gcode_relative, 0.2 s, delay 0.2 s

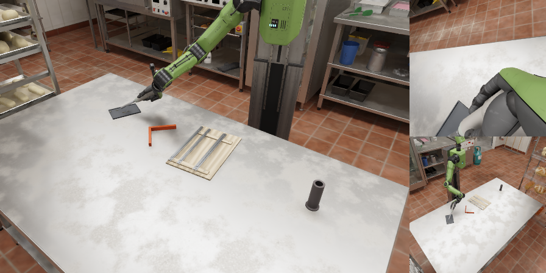R 364 -591 92, 21 -82 -53, -82 14 -55, 21, tips 15 21 124, 23 57 125, 5 58 125, -11 43 57. Base. Camera 1529 183 845, -75 -29 -59, -35 94 0

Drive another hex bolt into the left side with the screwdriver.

G91 G1 X0.0 Y-0.4 Z-0.4 A-0.1 B0.1 C0.0 S6.1
